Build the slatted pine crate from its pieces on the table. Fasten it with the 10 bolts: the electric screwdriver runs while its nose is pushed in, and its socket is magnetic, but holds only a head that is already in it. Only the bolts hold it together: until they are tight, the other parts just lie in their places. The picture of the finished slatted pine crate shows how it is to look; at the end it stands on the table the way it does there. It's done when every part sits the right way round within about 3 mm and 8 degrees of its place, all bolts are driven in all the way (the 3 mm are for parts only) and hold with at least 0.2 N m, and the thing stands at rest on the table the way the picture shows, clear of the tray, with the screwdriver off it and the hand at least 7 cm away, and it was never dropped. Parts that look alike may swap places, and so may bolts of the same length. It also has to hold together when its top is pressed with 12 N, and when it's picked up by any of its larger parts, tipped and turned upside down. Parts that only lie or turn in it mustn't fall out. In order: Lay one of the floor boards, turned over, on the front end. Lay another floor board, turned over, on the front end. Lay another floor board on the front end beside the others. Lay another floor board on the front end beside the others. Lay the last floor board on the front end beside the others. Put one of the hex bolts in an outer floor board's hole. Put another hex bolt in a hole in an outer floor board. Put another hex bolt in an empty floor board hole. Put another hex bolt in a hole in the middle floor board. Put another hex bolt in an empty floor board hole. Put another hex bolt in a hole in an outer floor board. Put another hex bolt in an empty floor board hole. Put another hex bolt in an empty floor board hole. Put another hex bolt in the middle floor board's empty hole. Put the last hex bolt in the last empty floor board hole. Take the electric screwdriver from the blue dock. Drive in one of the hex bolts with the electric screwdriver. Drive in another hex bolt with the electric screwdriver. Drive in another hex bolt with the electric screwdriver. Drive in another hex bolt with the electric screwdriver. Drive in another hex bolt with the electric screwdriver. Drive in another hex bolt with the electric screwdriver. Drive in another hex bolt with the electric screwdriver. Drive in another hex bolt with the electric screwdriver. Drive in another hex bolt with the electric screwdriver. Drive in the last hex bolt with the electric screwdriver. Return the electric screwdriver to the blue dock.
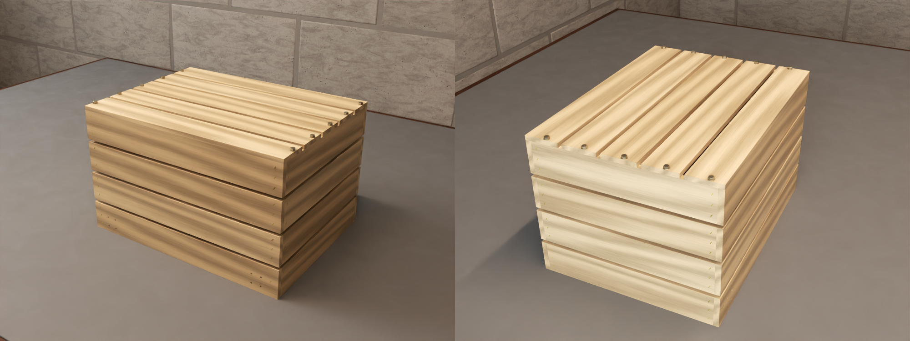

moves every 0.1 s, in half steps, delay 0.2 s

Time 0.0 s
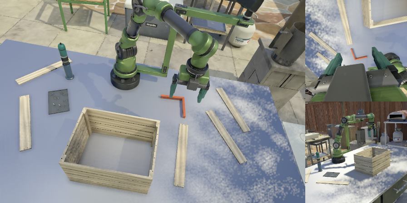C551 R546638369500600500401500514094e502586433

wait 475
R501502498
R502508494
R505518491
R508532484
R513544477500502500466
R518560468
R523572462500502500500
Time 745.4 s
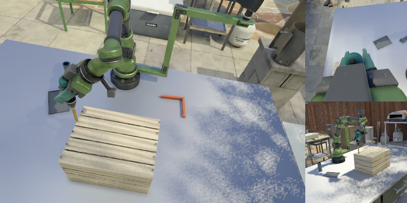C551 R441627352430571498497500600039e481584431

R502508501
R503510499
R503512499
R501512498
R501512498
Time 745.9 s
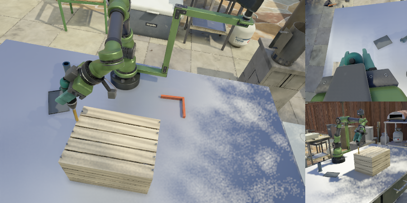C551 R441628352429571498497500600039e481584432

R500512500
hold
R500508500
hold
hold
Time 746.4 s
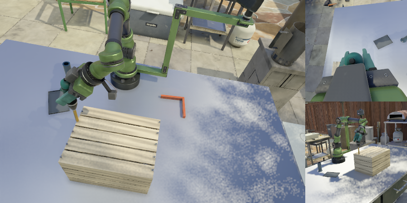C551 R441629352429571497497500600039e481584432

hold
hold
R500510500
hold
hold
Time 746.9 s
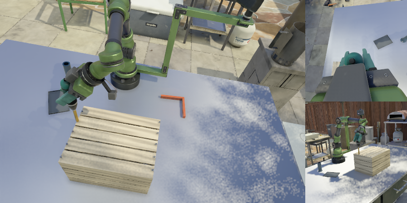C551 R441629352429571497497500600039e481584431

hold
hold
R500510500
hold
hold
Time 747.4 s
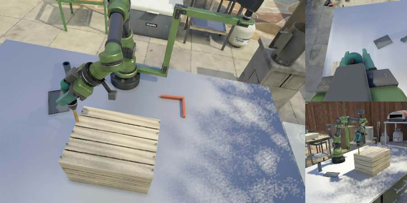C551 R441629352429571497497500600039e481584431

hold
hold
hold
R500510500
hold
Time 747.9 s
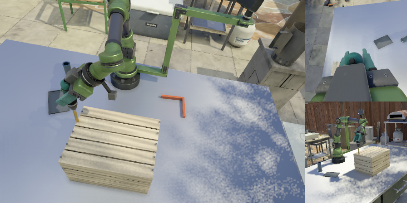C551 R441629352429571497497500600039e481584431

hold
hold
hold
R500510500
hold
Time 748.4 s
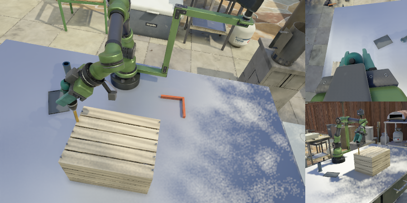C551 R441630352429571497497500600039e481584431

hold
hold
hold
hold
R500510500
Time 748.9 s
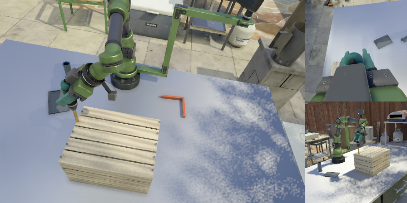C551 R441630352429571498497500600039e481585431

hold
hold
hold
hold
hold
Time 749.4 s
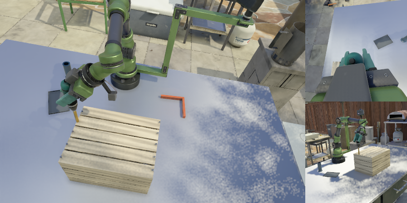C551 R441630352429571498497500600039e481585431

R500510500
hold
hold
hold
hold
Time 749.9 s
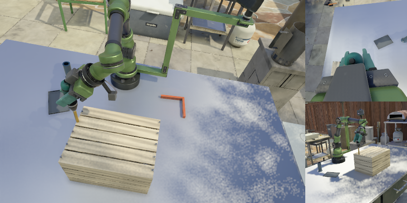C551 R441630352430571497496500600039e480584431

hold
hold
hold
hold
hold
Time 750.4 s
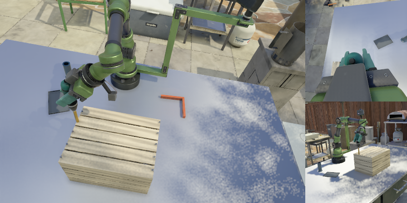C551 R441630352429571497497500600039e480585431

hold
hold
hold
hold
hold
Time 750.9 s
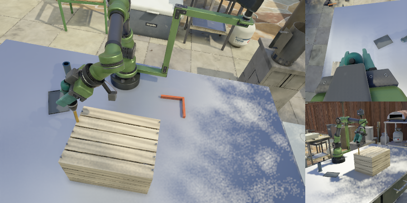C551 R441630352429571498497500600039e480585431

R500504500
R500498500
R500490500
R500482500
R500474500
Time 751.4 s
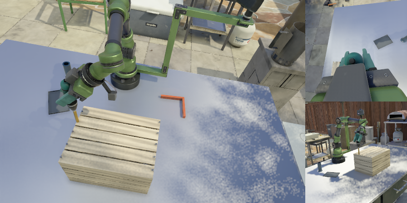C551 R441629352429571498497500600039e481585431

R500470500
R500482494500496500500
R497488480500492500500
R497494463500484500500
R494496447500476500500
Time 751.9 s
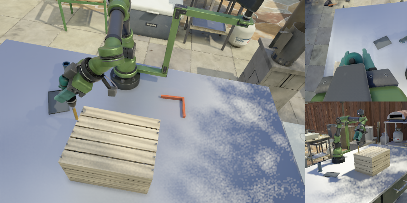C551 R441625352430571497496500600039e481584431

R494500447500476500500
R498502459500480500500
R500504477499488502500
hold
hold
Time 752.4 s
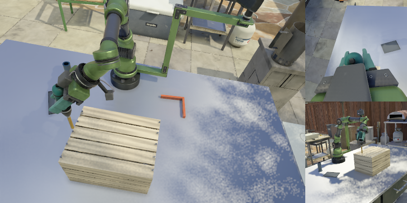C551 R440624340431571485478500598039e479587427

hold
R500498500
hold
hold
hold
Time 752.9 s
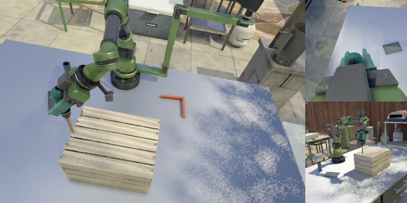C551 R440625339431570483476500597039e479587426

hold
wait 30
R502500501
R502506501
R502508501
R502510501
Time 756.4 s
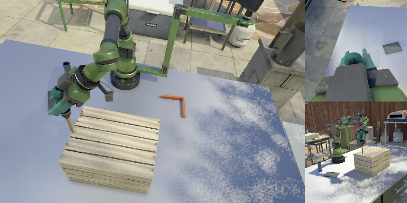C551 R440625339431570483477500597039e479587426

R500508500501500498500
R500508500
R500508500
R500508500
R500512500
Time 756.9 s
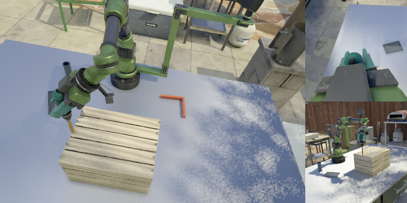C551 R440627339431571483476500597039e479587426

R500512500
R500514500
hold
R502514501
hold
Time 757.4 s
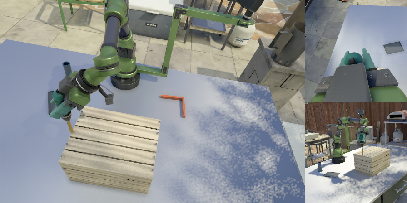C551 R440628339431570483476500597039e479587426

hold
hold
hold
R502510501
hold
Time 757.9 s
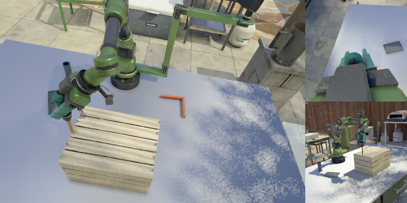C551 R440629339431571483476500597039e479587426

hold
R500510500
hold
hold
hold
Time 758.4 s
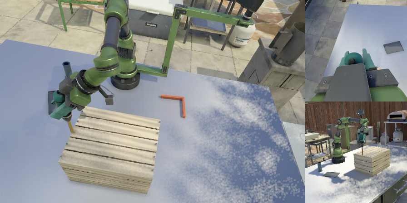C551 R440629339431571483476500597039e479587427

hold
R500510500
hold
hold
R500510500
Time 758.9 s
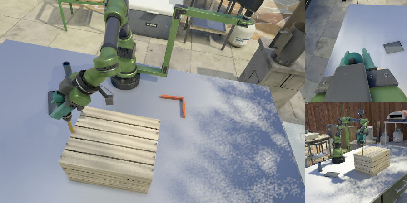C551 R440629339431571483476500597039e479587426

hold
R502510501
hold
R500510500
R500510500
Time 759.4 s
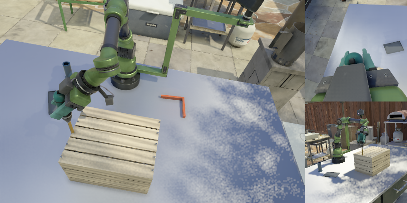C551 R440629339431571483476500597039e479587426

hold
hold
hold
R500510500
hold
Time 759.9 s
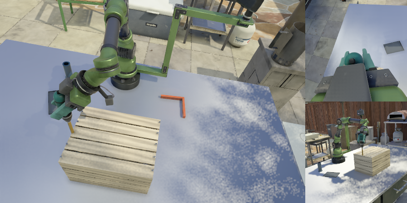C551 R440630339431571483476500597039e479587427

hold
R500510500
hold
hold
R500510500
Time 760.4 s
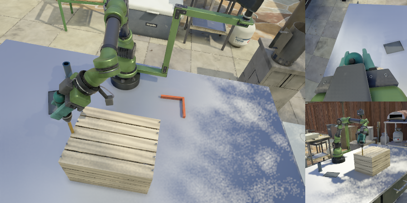C551 R440630339431571483476500597039e479587426

hold
hold
hold
R502510501
hold
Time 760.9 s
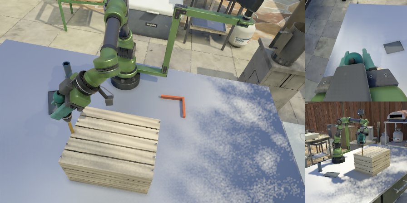C551 R440630339431571483476500597039e479587426

hold
hold
hold
hold
hold
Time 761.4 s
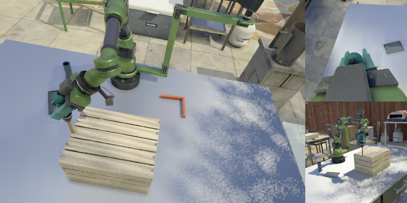C551 R440630339431571483476500597039e479587427

hold
hold
hold
hold
hold
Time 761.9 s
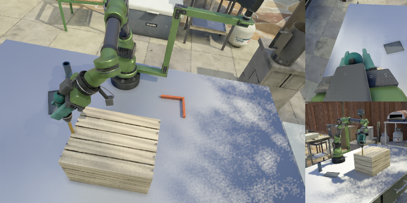C551 R440630339431571483476500597039e479587427

hold
hold
hold
R500508500
R502502501
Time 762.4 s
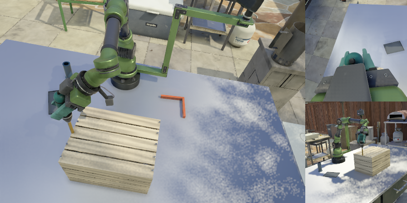C551 R440630339431571483476500597039e479587427

R502494501
R502486501
R500478500
R500470500
R500478496500498500500
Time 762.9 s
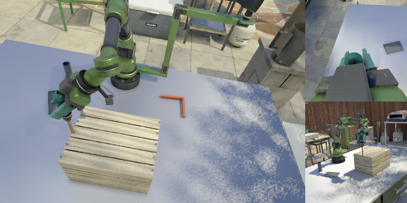C551 R440628339431571483477500597039e479587426

R499486487500496500500
R496492471500492500500
R494496453500488500500
R494498447499488502500
R497500456499490502500
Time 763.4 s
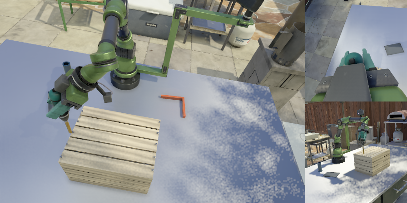C551 R439624335432571481472500596039e479588424

R498500471500492500500
R499500487
hold
hold
hold
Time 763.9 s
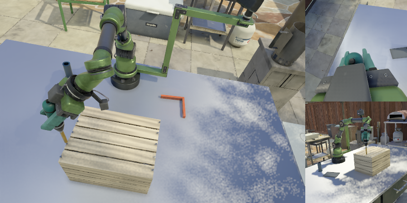C551 R438624326434571476466500594039e478592417

hold
hold
hold
hold
hold
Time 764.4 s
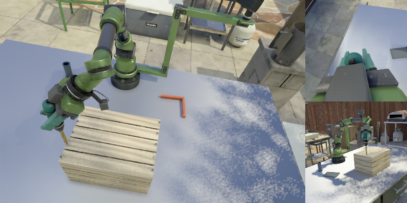C551 R438624326434571476466500594039e477592417

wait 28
R500502500
R500508500
R500510500
R500510500
R500508500
R500508500
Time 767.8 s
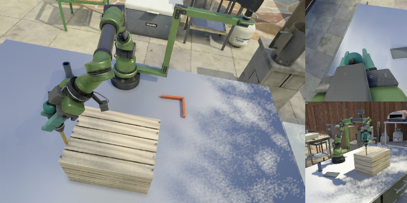C551 R438626326434571476466500594039e477592417

R502508501
R502508501
R502512501
R500512500
R500514500
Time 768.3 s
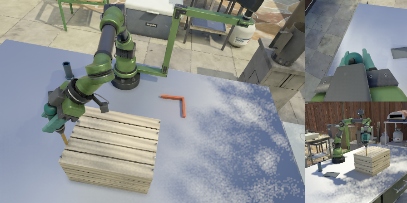C551 R438628326433571476466500594039e477592418

R500514500
hold
hold
R501512498
hold
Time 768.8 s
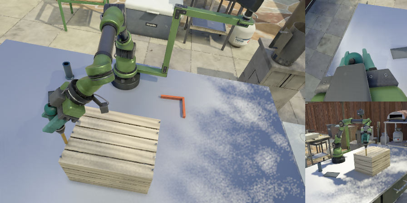C551 R438629327433571477466499594039e477591418

hold
hold
hold
hold
R497514501
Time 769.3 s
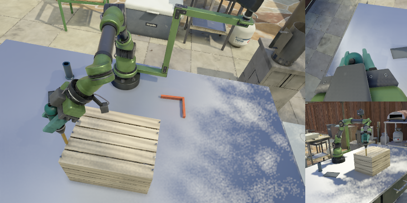C551 R439629327434571476466499594039e477591418

R502514501
hold
hold
hold
R498514499
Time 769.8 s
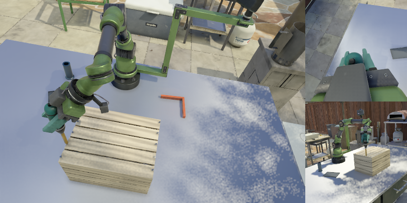C551 R438629327433571477466499594039e477591418

hold
R500512500
hold
hold
hold
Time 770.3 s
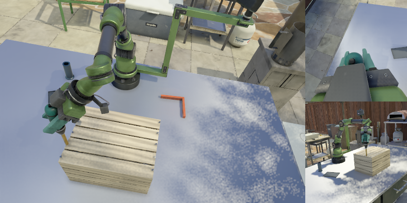C551 R438629326434571476466500594039e477591418

hold
hold
R500512500
hold
hold
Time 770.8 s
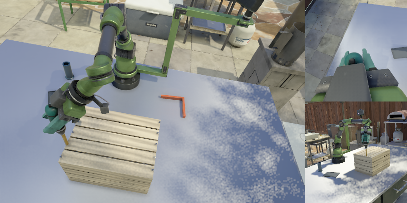C551 R439629326434571476466500594039e477591418

hold
hold
hold
R500512500
hold
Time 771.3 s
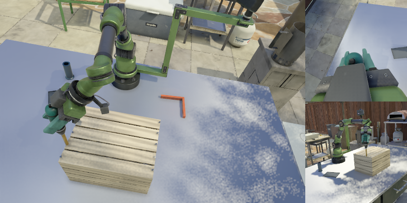C551 R439629326434571476466500594039e477591418

hold
hold
hold
hold
hold
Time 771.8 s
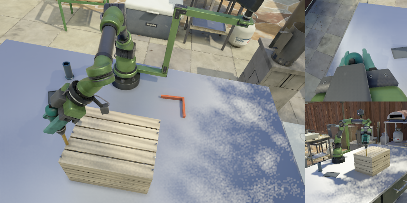C551 R439630326433571476466500594039e477591418

R498512499
hold
hold
hold
hold
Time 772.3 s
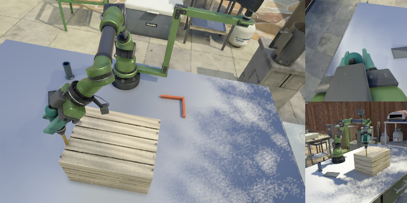C551 R438630326434571476466500594039e477591418

hold
hold
hold
hold
hold
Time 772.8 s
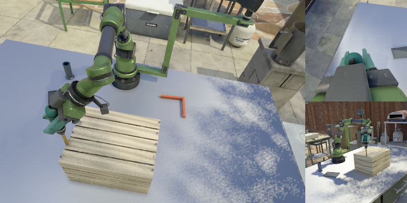C551 R438630326434571476466500594039e477591418

hold
hold
hold
R500508500
hold
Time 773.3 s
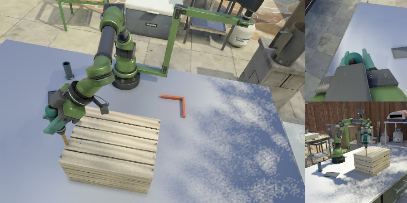C551 R438630326434571476466500594039e477591418

hold
hold
hold
hold
hold
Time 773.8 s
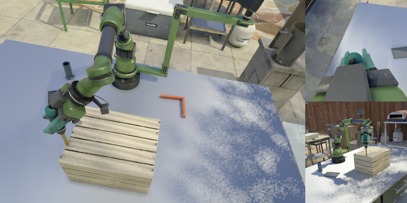C551 R438630326434571476466500594039e477591418

R500510500
hold
hold
hold
hold
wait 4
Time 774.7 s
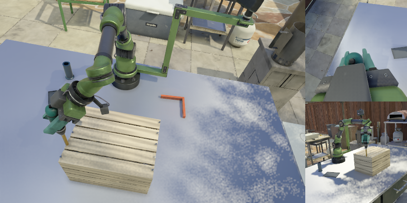C551 R438630326434571476466500594039e477591418

hold
hold
hold
hold
hold
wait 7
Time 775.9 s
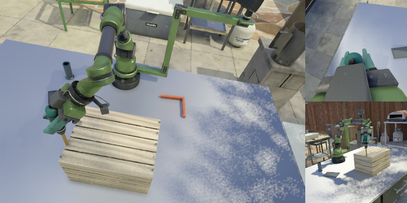C551 R438630326434571476466500594039e477591418

hold
hold
hold
hold
hold
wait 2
